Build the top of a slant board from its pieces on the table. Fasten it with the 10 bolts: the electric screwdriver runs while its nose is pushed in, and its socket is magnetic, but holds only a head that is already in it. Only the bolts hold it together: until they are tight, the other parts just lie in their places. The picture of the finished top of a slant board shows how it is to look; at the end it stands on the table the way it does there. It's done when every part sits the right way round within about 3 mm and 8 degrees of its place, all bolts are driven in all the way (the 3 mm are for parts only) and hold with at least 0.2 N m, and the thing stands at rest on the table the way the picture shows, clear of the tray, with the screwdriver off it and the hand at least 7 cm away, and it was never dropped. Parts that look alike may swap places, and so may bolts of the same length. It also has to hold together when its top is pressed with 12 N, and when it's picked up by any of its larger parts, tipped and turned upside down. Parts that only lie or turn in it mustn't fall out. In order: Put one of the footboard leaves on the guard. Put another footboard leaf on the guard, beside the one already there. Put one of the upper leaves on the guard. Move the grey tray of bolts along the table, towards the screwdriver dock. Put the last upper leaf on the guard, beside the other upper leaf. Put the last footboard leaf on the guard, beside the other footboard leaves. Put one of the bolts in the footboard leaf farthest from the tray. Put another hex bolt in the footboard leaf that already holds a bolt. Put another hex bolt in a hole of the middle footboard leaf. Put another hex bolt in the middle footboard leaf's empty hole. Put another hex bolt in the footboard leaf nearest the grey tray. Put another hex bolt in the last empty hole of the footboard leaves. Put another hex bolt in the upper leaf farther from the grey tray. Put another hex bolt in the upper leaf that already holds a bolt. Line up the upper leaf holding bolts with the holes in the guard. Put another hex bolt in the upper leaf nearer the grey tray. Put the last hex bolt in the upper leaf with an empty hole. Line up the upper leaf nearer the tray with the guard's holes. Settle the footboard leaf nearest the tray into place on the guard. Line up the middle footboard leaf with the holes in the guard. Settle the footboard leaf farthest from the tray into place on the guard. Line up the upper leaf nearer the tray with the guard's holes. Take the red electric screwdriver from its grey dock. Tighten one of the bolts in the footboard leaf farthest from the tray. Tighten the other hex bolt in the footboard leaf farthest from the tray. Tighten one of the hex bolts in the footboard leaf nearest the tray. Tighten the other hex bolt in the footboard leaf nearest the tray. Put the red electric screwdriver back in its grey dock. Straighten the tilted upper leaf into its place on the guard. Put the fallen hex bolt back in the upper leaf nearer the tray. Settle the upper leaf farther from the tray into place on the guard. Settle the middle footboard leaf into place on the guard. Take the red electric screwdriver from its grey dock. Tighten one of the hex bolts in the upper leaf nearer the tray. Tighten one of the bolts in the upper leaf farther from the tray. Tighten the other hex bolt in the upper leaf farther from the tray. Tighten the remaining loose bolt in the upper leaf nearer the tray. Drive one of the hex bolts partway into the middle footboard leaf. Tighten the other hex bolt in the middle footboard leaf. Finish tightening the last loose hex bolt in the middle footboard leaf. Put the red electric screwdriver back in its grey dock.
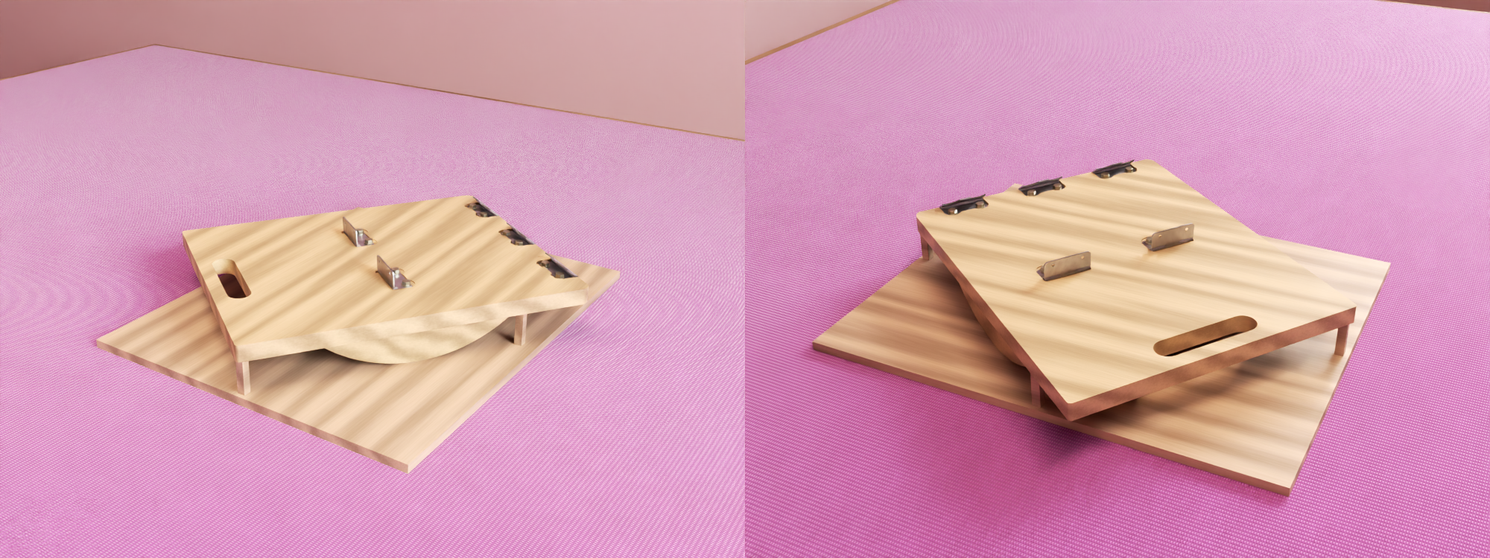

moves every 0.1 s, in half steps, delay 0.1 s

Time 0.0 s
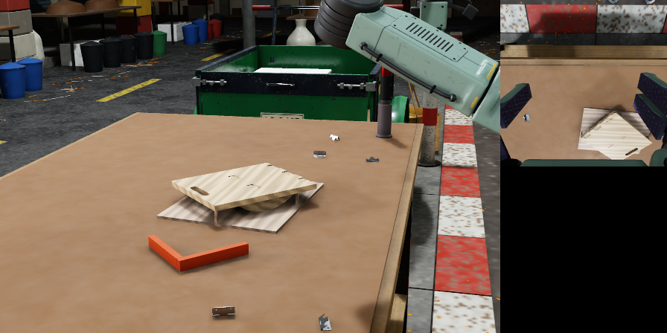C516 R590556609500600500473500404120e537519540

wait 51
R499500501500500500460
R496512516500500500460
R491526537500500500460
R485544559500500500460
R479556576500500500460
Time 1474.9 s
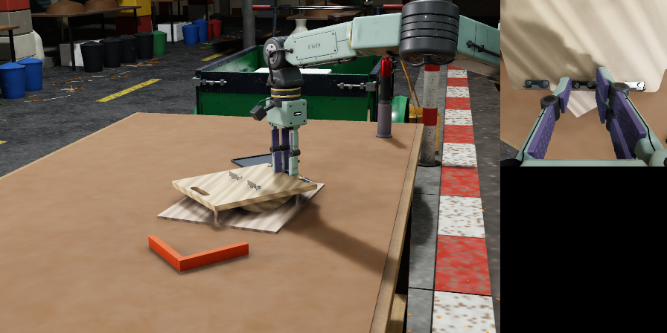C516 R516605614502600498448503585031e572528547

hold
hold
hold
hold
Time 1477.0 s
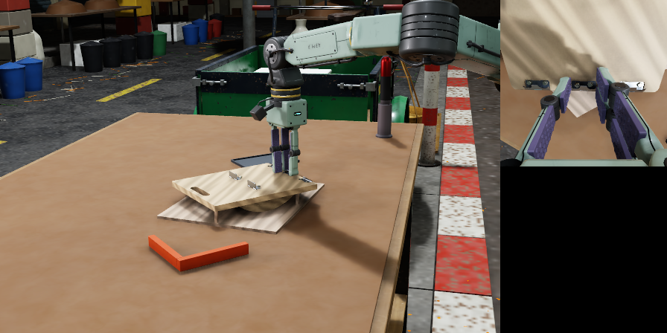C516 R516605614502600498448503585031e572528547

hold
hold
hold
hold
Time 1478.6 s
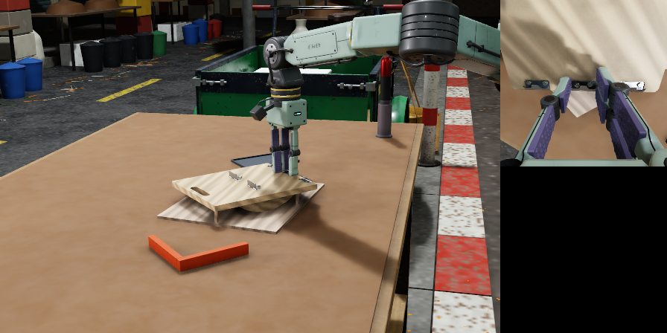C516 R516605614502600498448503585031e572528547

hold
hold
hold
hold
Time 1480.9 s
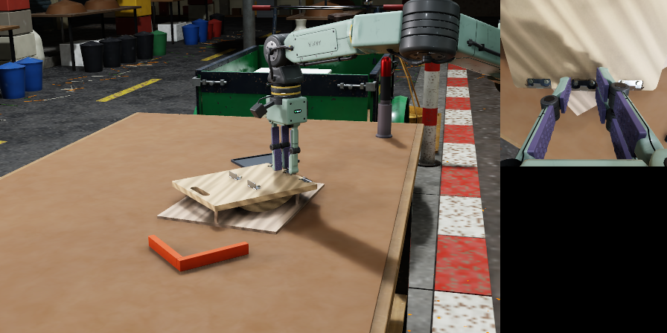C516 R516604614502600497448503585031e573527547

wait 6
R500504500
R500508500
R501508501
hold
hold
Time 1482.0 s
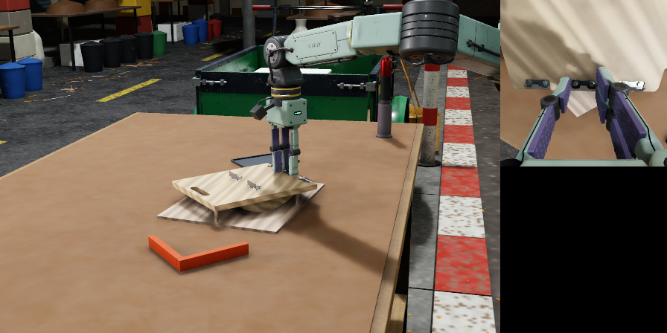C516 R516605614502600497448503585031e572528547

hold
hold
hold
hold
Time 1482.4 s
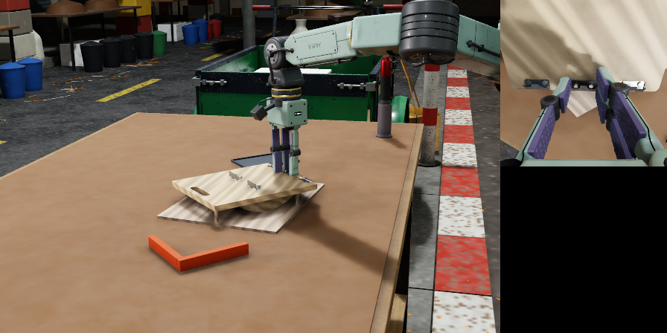C516 R516605614502600497448503585031e572528547

hold
hold
hold
hold
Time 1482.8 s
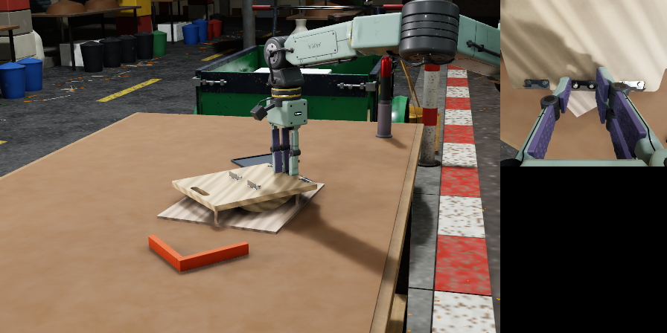C516 R516605614502600497448503585031e572528547

hold
hold
hold
hold
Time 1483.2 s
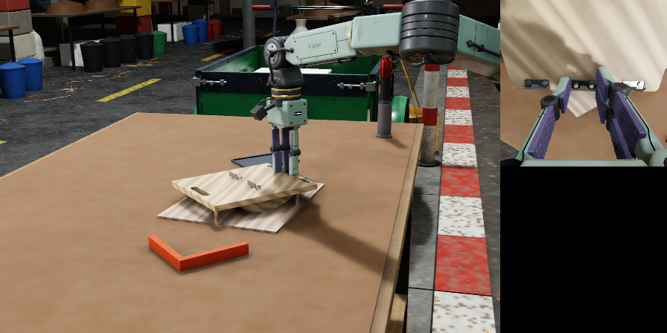C516 R516605614502600497448503585031e572528547

hold
hold
hold
hold
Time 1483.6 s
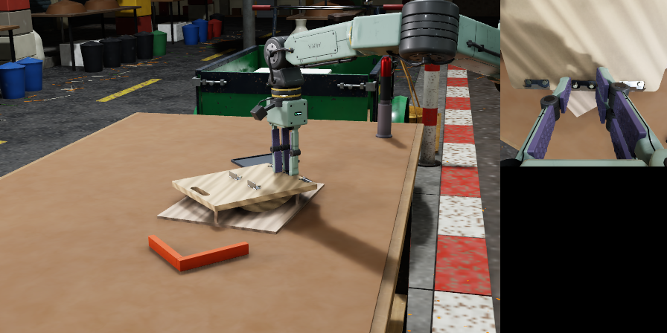C516 R516605614502600497448503585031e572528547

hold
hold
hold
hold
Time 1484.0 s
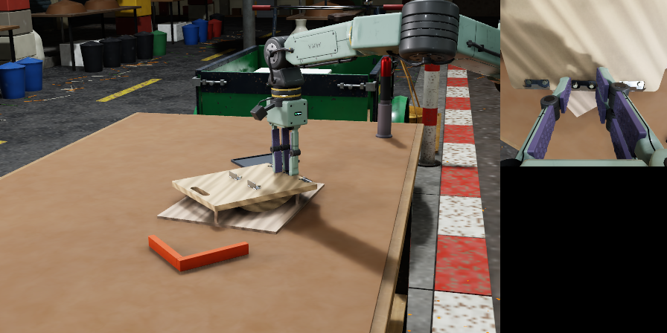C516 R516605614502600497448503585031e572528547

hold
hold
hold
hold
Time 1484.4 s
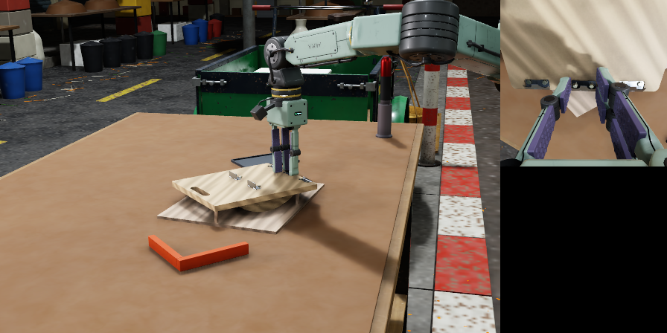C516 R516605614502600497448503585031e572528547

hold
hold
hold
hold
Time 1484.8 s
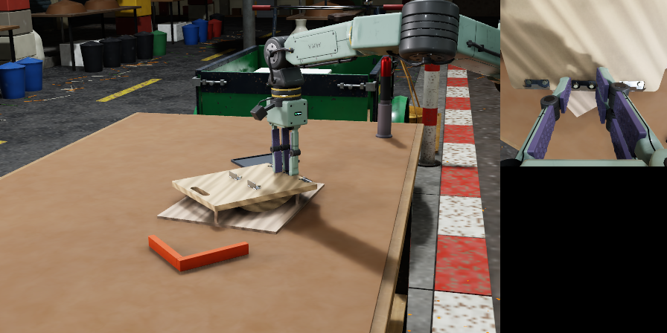C516 R516605614502600497448503585031e572528547

hold
hold
hold
hold
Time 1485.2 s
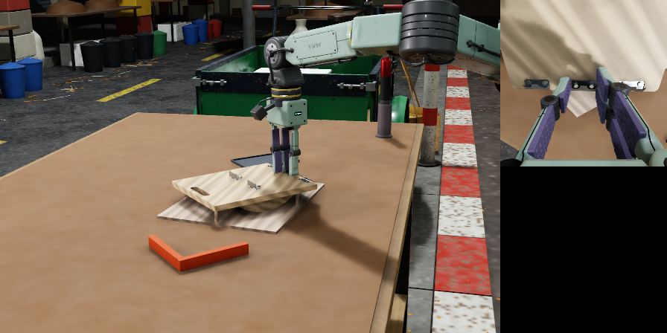C516 R516605614502600497448503585031e572528547

hold
hold
hold
hold
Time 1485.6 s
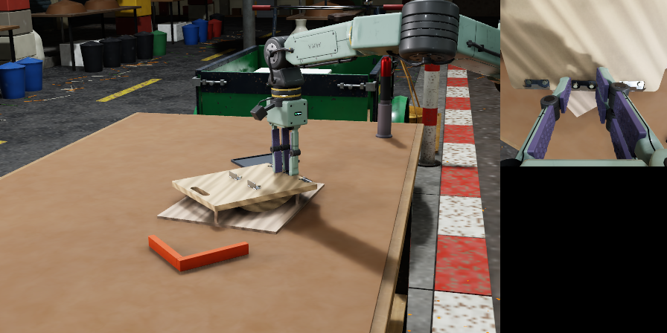C516 R516605614502600497448503585031e572528547

hold
hold
hold
hold
hold
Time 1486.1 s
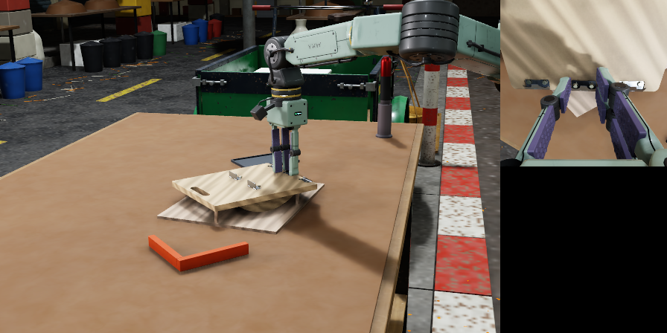C516 R516605614502600497448503585031e572528547

hold
hold
hold
hold
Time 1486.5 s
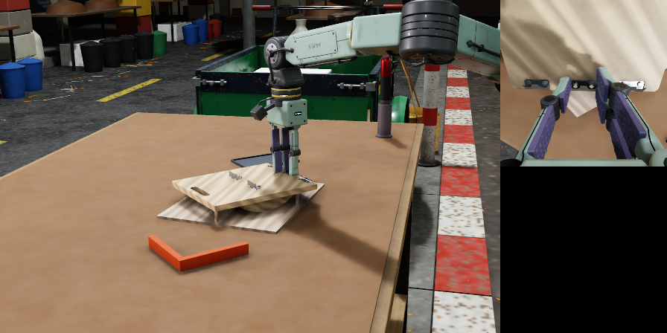C516 R516605614502600497448503585031e572528547

hold
hold
hold
hold
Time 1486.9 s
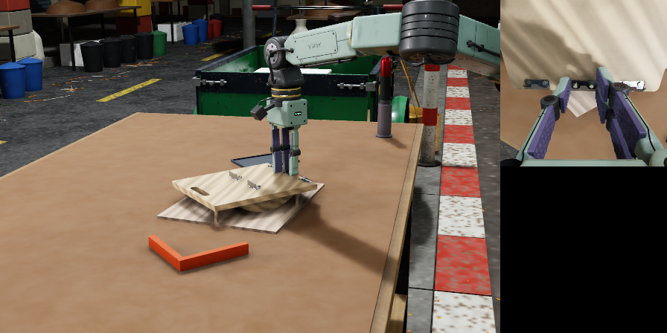C516 R516605614502600497448503585031e572528547

hold
hold
hold
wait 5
R500500497
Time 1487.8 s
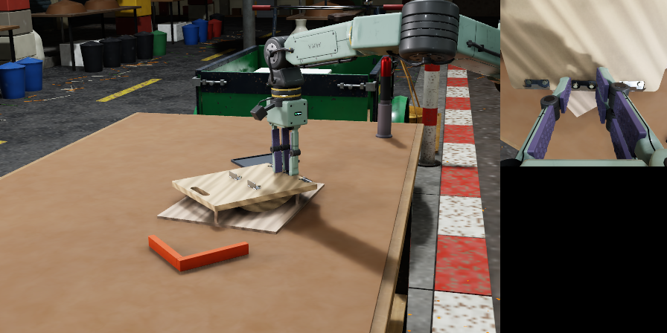C516 R516605614502600497448503585031e572528547

R499500499499500501500
hold
hold
hold
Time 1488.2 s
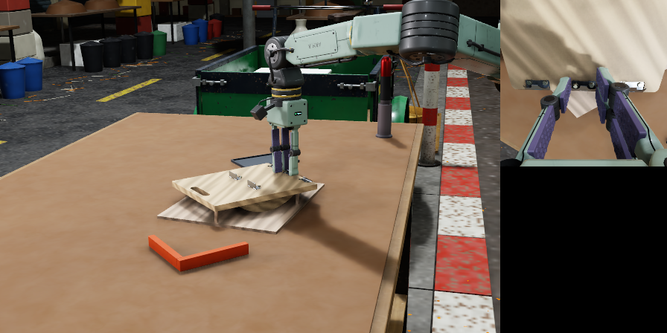C516 R516605614501600497448503585031e572528547

hold
hold
hold
hold
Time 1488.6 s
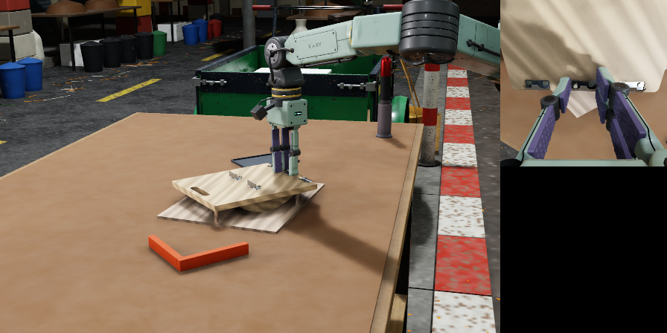C516 R516605614501600497448503585031e572528547

hold
hold
hold
hold
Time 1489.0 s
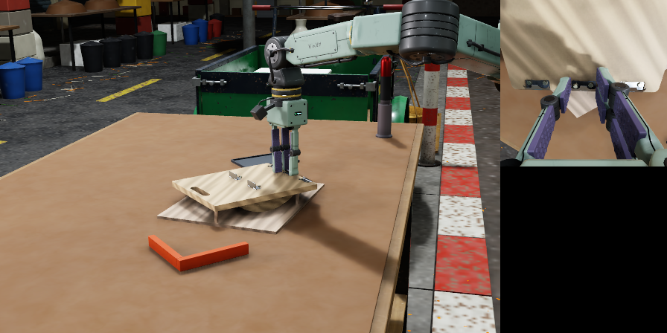C516 R516605614501600497448503585031e572528547

hold
hold
hold
hold
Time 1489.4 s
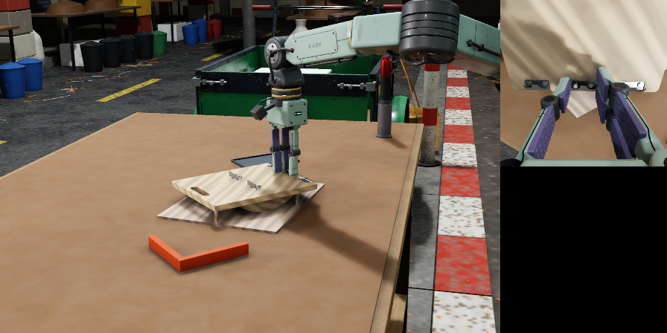C516 R516605614501600497448503585031e572528547

hold
hold
hold
hold
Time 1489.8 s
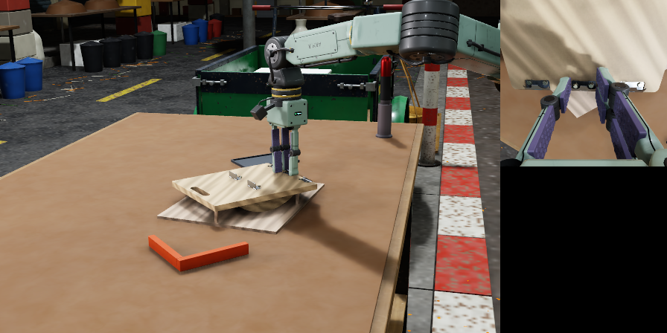C516 R516605614501600497448503585031e572528547

hold
hold
hold
hold
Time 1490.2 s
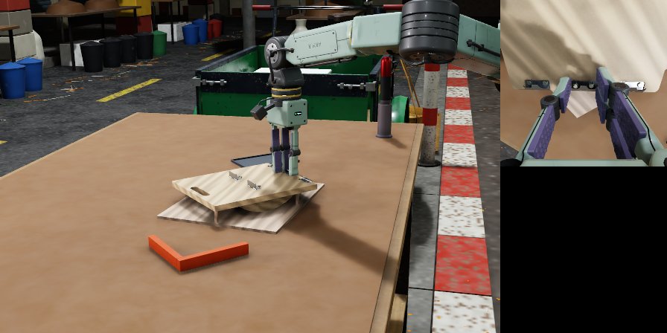C516 R516605614501600497448503585031e572528547

hold
hold
hold
hold
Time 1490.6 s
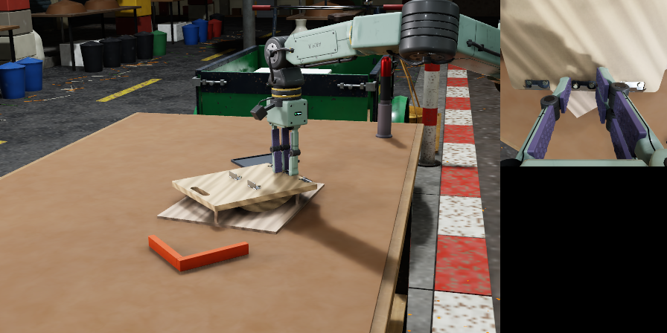C516 R516605614501600497448503585031e572528547

hold
hold
hold
hold
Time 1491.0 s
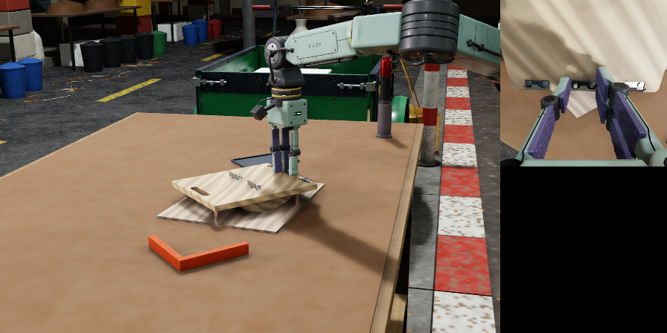C516 R516605614501600497448503585031e572528547

hold
hold
hold
hold
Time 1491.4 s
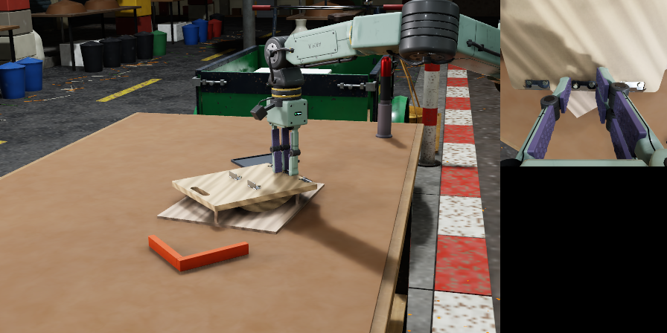C516 R516605614501600497448503585031e572528547

hold
hold
hold
hold
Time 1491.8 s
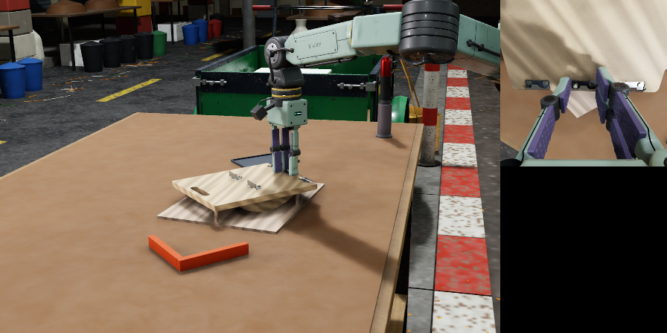C516 R516605614501600497448503585031e572528547

hold
hold
hold
hold
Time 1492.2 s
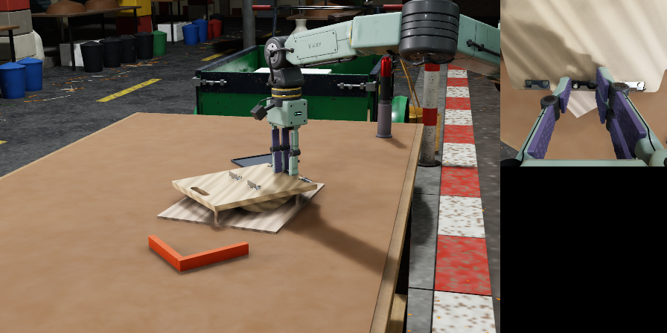C516 R516605614501600497448503585031e572528547

hold
hold
hold
hold
hold
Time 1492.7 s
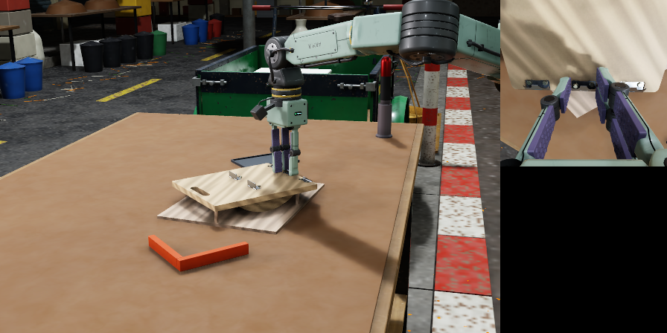C516 R516605614501600497448503585031e572528547

hold
hold
hold
hold
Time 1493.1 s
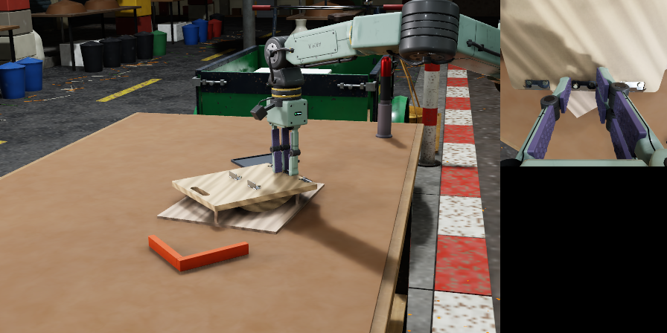C516 R516605614501600497448503585031e572528547

hold
hold
hold
hold
hold
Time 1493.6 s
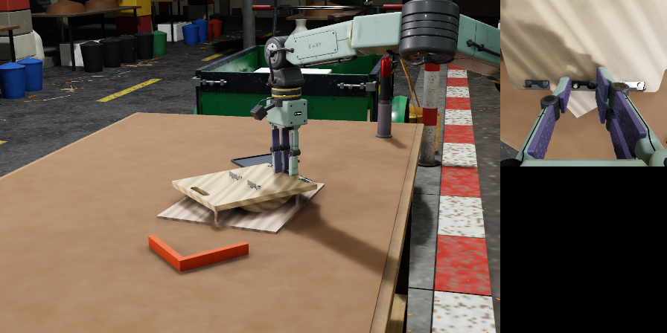C516 R516605614501600497448503585031e572528547

hold
hold
hold
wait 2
R500498500
